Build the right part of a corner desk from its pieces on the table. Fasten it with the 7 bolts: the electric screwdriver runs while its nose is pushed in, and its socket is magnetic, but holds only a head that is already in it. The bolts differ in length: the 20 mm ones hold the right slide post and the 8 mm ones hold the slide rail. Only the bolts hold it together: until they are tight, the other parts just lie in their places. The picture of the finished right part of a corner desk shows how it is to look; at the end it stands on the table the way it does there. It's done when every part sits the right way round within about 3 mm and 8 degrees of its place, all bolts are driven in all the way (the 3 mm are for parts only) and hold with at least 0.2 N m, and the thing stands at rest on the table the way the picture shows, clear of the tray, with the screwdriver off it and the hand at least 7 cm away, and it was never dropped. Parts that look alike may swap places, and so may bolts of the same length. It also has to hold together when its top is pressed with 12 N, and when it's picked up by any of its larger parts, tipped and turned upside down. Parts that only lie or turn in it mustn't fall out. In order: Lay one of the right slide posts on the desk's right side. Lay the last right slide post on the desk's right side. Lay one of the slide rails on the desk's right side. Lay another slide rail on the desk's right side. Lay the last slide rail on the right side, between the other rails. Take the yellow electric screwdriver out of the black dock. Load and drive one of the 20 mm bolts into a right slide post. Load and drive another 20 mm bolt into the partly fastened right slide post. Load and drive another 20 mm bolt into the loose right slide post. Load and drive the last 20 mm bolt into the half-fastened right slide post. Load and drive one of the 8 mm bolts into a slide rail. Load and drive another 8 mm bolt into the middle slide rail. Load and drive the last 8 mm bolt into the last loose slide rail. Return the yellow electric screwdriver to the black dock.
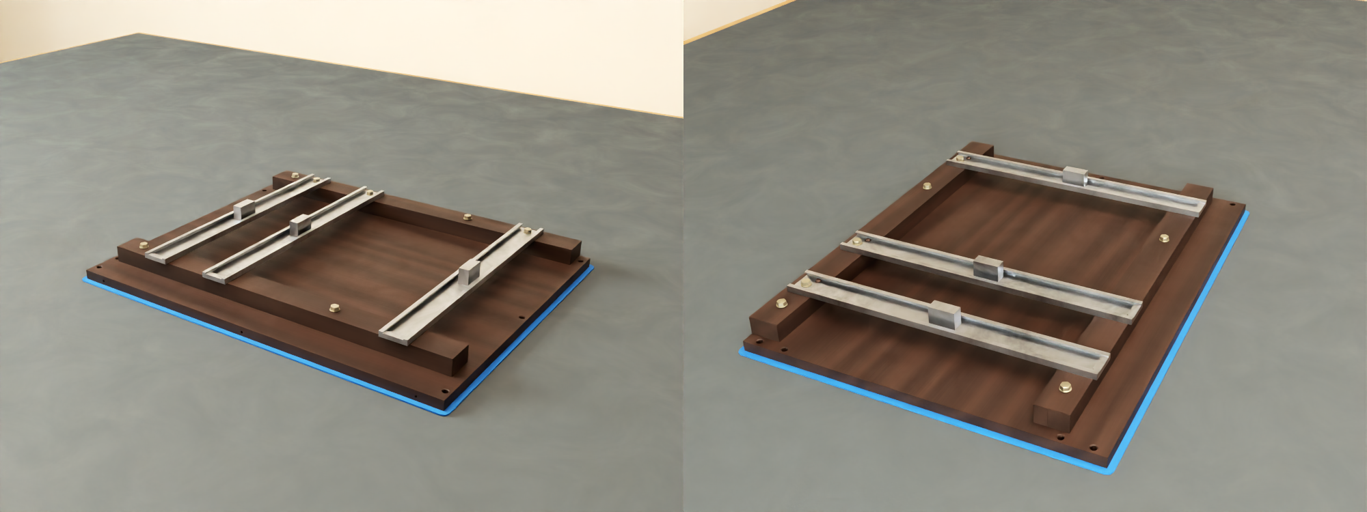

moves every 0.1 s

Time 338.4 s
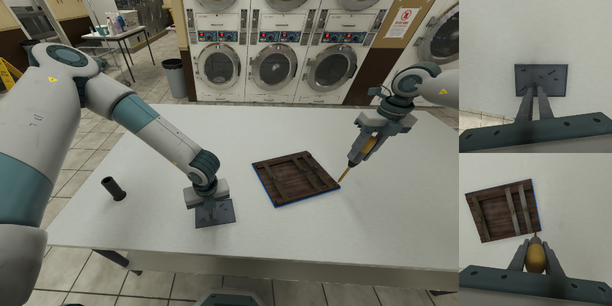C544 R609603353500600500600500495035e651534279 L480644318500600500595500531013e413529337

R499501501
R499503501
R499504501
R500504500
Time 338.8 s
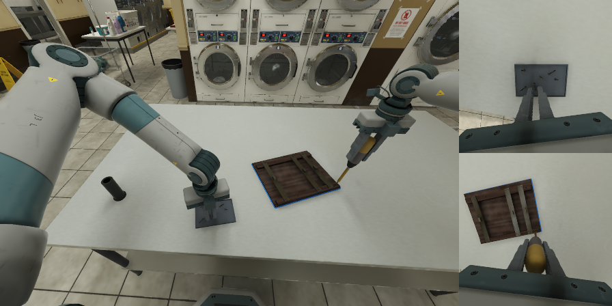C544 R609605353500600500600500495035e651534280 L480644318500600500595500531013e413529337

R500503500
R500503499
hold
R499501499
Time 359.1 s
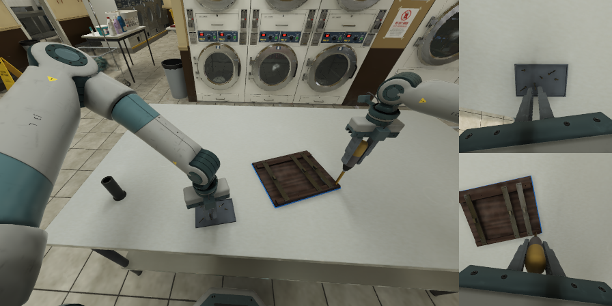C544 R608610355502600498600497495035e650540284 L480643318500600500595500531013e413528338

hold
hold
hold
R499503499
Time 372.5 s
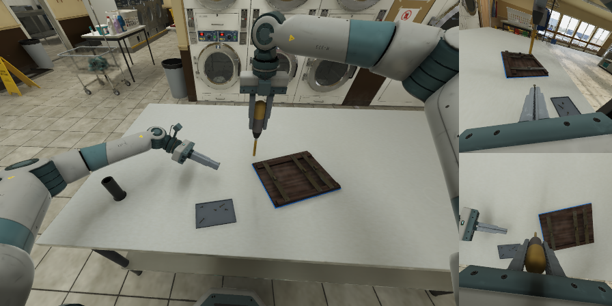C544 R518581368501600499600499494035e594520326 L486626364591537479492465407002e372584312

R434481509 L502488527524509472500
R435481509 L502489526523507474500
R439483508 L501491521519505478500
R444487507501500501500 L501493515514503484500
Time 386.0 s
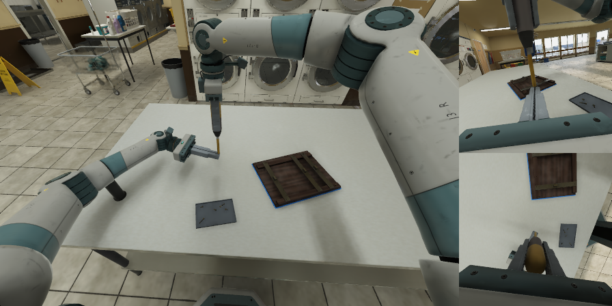C544 R486585375501600499505499400035e559515331 L486623374597511477477500403004e385599313

L501498498500500500508
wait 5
L501499499
R501497499 L499499499
R501496499 L496498499
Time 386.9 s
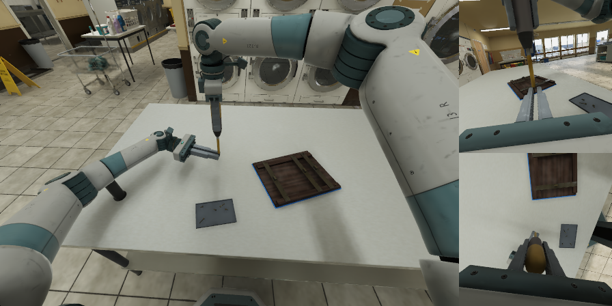C544 R486586375501600500505500400035e559515331 L486622374597511477477500403010e385599313

R503494498 L492498499500500501500
R505492496500498500500 L489498497499500503500
R513492492500494500500 L487500492497500507500e488486500
R524493488500488500500 L487502485494501513500
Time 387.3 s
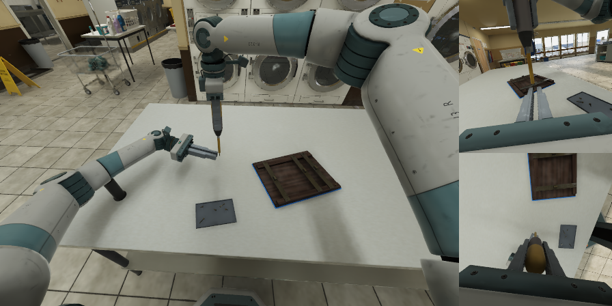C544 R487584374501600500507500400035e560514330 L483622373596513477477498403010e382598312

R538497483500481501500 L490505477491500520500
R550501477499475501500 L493508470488500526500
R558506472499471500500 L495509464486499531500
R562509470499469500500 L495509461485497533500
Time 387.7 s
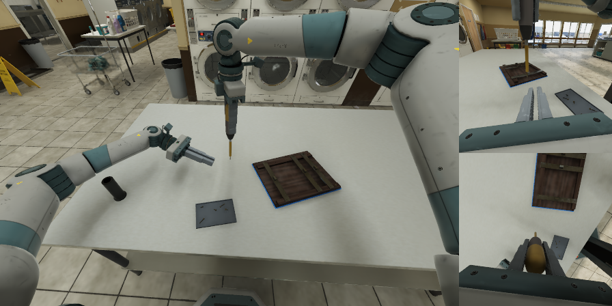C544 R500585368500600500531500405035e576514329 L480625366591533474480481404010e374588312

R563512471500468500500 L494510460486496534505
R563514472499467500500 L493511460487494534500
R564515473499467500500e562514481 L493512460488493534497
R563514473499467499500 L494511461489491535500
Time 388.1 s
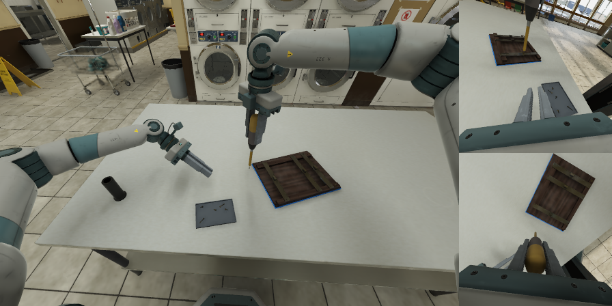C544 R520590360500600500562500422035e597518324 L478629353575560472496462408014e368573313

R564512472500467500500 L494511461490490535500
R564511470500467500500 L494509462492489535500
R565510469500467500500 L493509462493488534500e518458521
R564510470499468500500e556518463 L493508461495487534500
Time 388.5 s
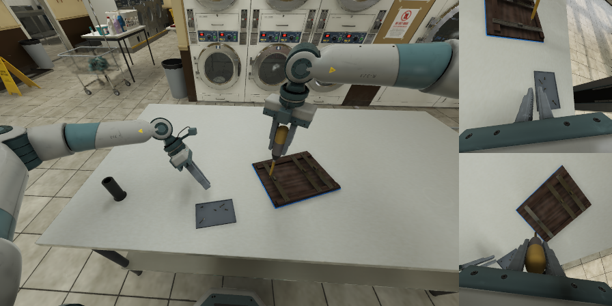C544 R540594351500600501586501449035e617523315 L477633341551581472522456413012e370560317

R561511471500468499500 L492508461496485534500
R557511474500470499500 L491506461498485534504
R549513476500473499500 L490506461500484534500
R540514480499478500500 L490505461501484534497
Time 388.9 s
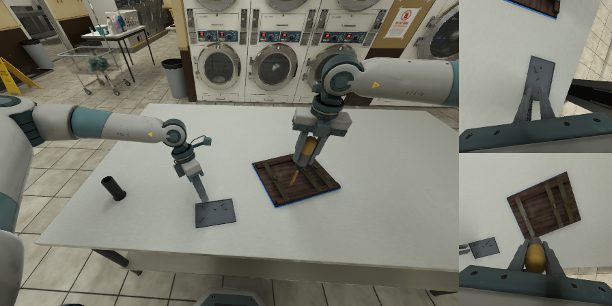C544 R558598343500600501598500481035e633528302 L474635329522594475551467421016e380547325

R528513485499485500500 L490506463503484532500
R516511490500491500500 L490508466504485530500
R507508495 L491512471505487525500
L494514478504490519500
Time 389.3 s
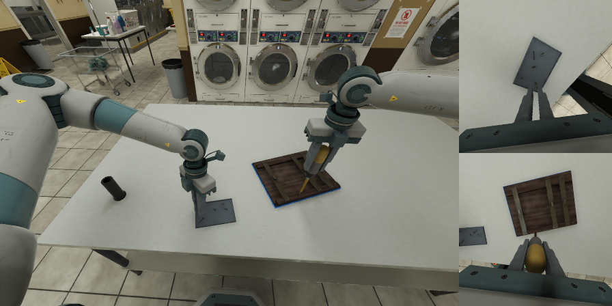C544 R566602340500600501600500494035e639532297 L471638318494598480571490430013e396540334

L496515485503493512500
L497513492501496506504
L498510496
L499505498500500501497
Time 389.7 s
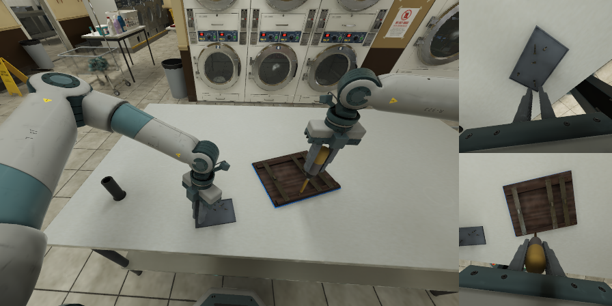C544 R566603339500600501600500495035e639532297 L470642315485597481576499435017e403542336

L499502499
hold
hold
hold
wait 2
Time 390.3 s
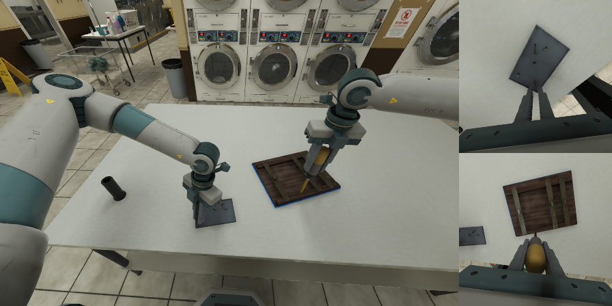C544 R566603340500600501600500495035e640532297 L470643315484597481575500434014e404542337

hold
hold
hold
hold
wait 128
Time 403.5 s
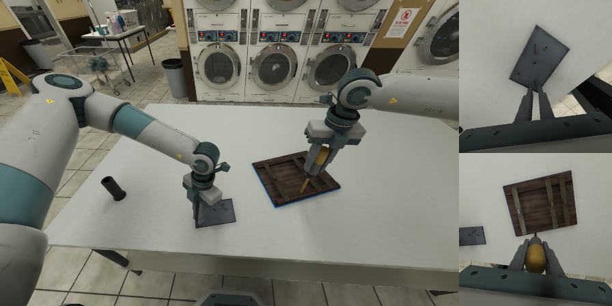C544 R566603340500600501600500495035e640532297 L470643315484597481575500434014e404542337

hold
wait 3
R499499500
R500500501
R499502502
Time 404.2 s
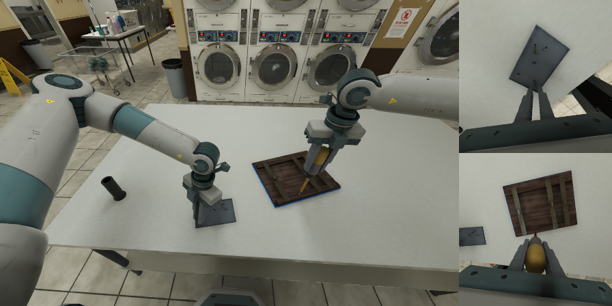C544 R566603340500600501600500495035e640532297 L470643315484597481575500434014e404542337

R499504501
R498504500
R499504499
R499503498
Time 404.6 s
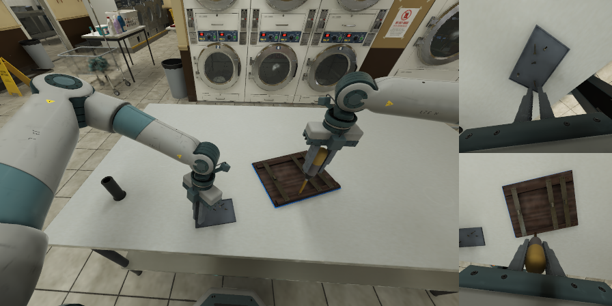C544 R566605340500600501600500495035e639533297 L470643315484597481575500434014e404542337

R499503498
R499502498
R499501499
hold
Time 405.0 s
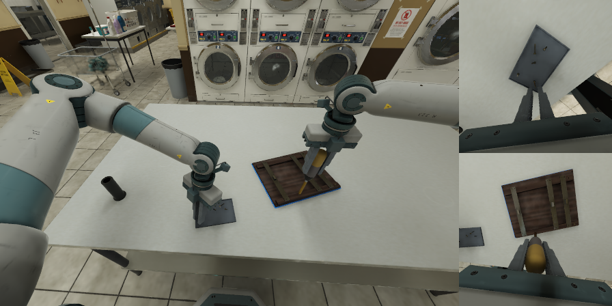C544 R566606340500600501600500495035e639534297 L470643315484597481575500434014e404542337

hold
hold
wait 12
R499500499
R500501499
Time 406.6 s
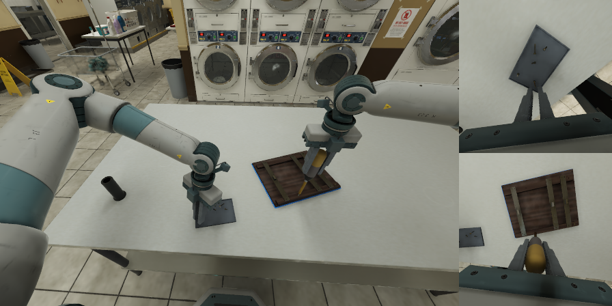C544 R566607340500600501600500495035e639534297 L470643315484597481575500434014e404542337

R500503499
hold
R499501499
R499501499
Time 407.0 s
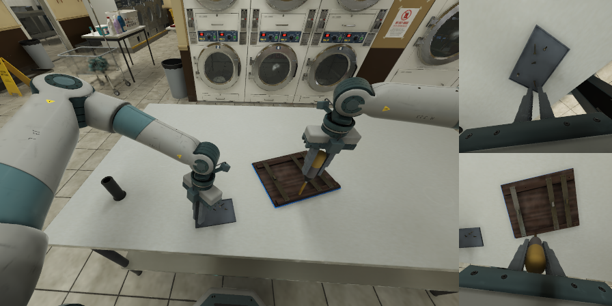C544 R566608340500600501600500495035e640535297 L470643315484597481575500434014e404542337

R499502499
R499502499
hold
hold
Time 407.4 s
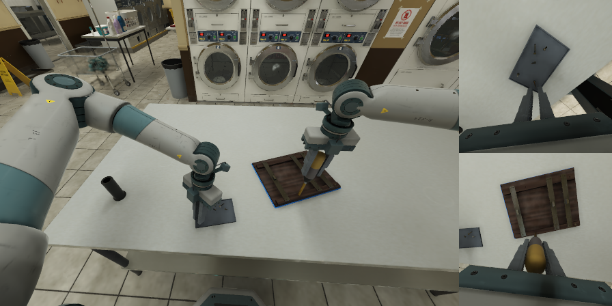C544 R566609340500600501600500495035e639535297 L470643315484597481575500434014e404542337

hold
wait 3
R499498499e500520504
R499500499
R499502498
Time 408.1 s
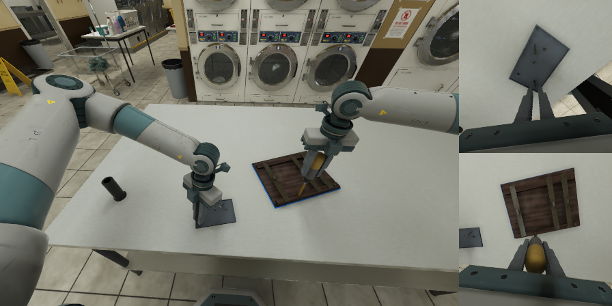C544 R566610340500600501600500495035e640540298 L470644315484597481575500434014e404543337

R500503499
R499502499
R499503499
hold
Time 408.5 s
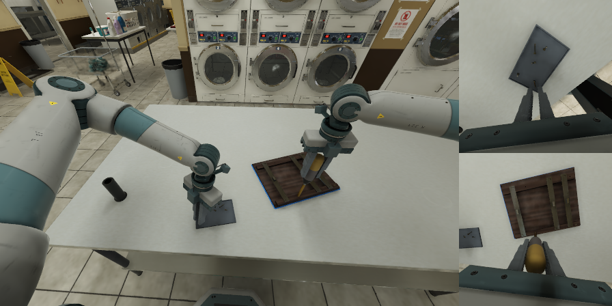C544 R566611340500600501600500495035e640543298 L470644315484597481575500434014e405543337

hold
R499502499
R499503499
hold
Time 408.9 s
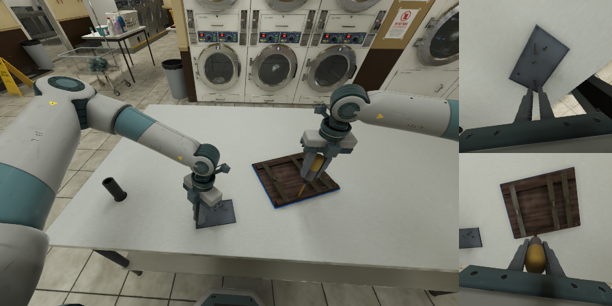C544 R566612340500600501600500495035e640543298 L470644315484597481575500434014e404543337

R499503499500500500500
hold
R500503499
hold
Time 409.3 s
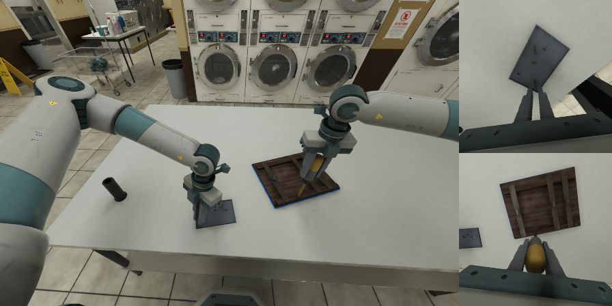C544 R566612340500600501600500495035e640543299 L470644315484597481575500434014e405543337

hold
R499503498
hold
R499503498
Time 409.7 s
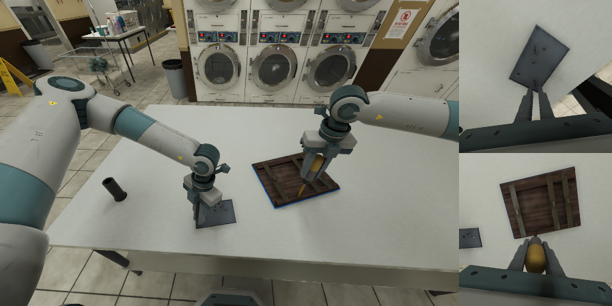C544 R566612340500600501600500494035e640543299 L470644315484597481575500434014e404543337

hold
R500503499
R500504499
hold
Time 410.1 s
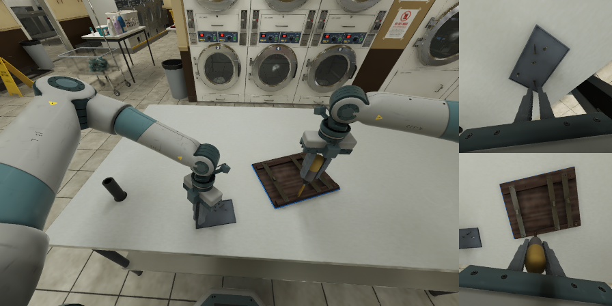C544 R566612340500600501600500495035e640543298 L470644315484597481575500434014e405543337

hold
hold
hold
hold
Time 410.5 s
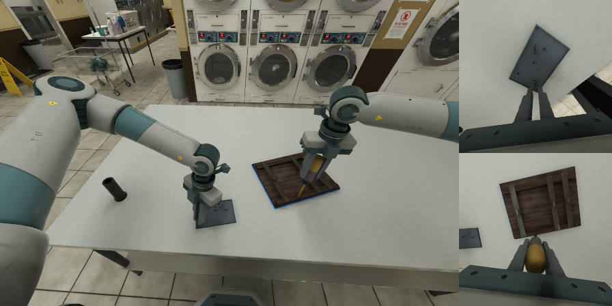C544 R566613340500600501600500495035e640543298 L470644315484597481575500434014e405543337

R499504499
hold
hold
hold
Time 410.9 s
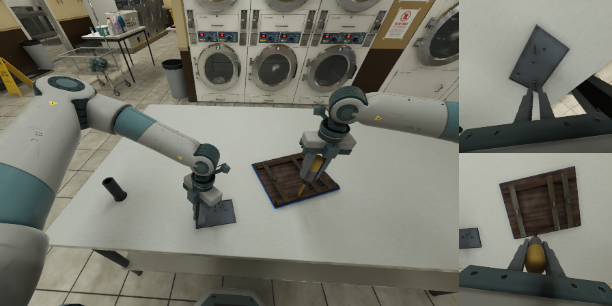C544 R566613341500600501600500495035e640543299 L470644315484597481575500434014e405543337

hold
hold
R500503498
R500504498
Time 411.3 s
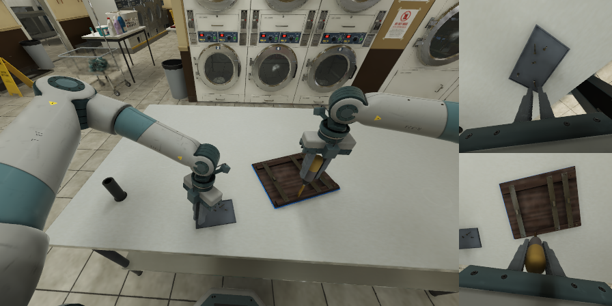C544 R566613341500600501600500495035e640543299 L470644315484597481575500434014e405543337

hold
hold
hold
hold
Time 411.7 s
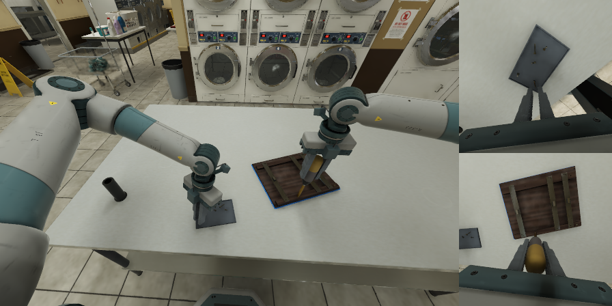C544 R566613340500600501600500495035e640544298 L470644315484597481575500434014e405543337

hold
hold
R499504499
hold
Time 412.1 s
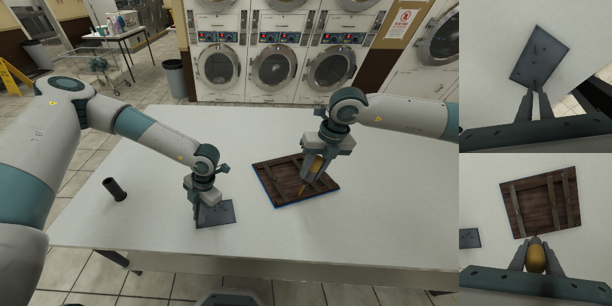C544 R566613340500600501600500495035e640544298 L470644315484597481575500434014e405543337

hold
hold
hold
hold
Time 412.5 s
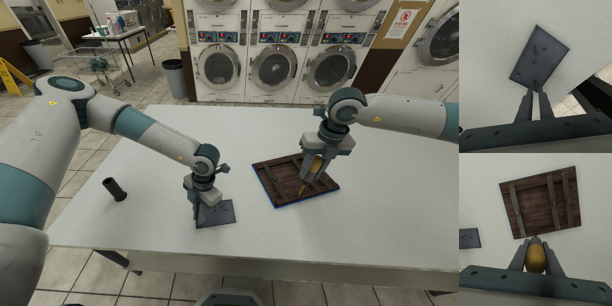C544 R566613340500600501600500494035e640544299 L470644315484597481575500434014e405543337

hold
hold
hold
hold
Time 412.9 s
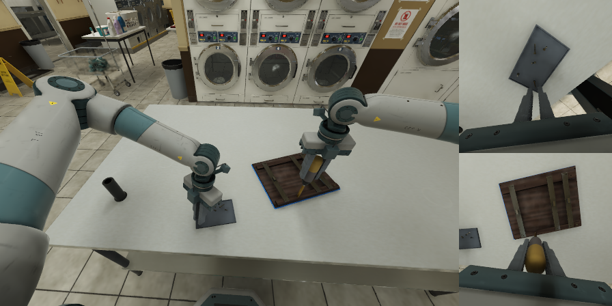C544 R566614340500600501600500494035e640544299 L470644315484597481575500434014e404543337

hold
hold
hold
hold
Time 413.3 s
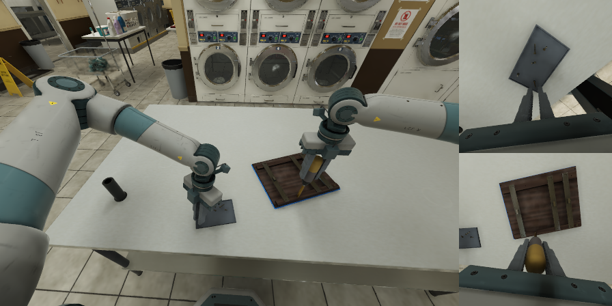C544 R566614340500600501600500495035e640544299 L470644315484597481575500434014e404543337

hold
hold
hold
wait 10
L500501499500500500503
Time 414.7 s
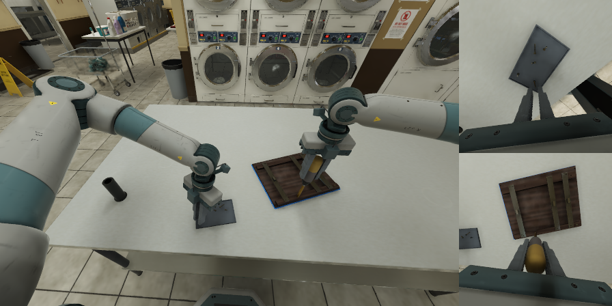C544 R566614340500600501600500495035e640544299 L470644315484597481575500434014e404543337

L500504499
L500508499500500500494
L500512500
L500512500
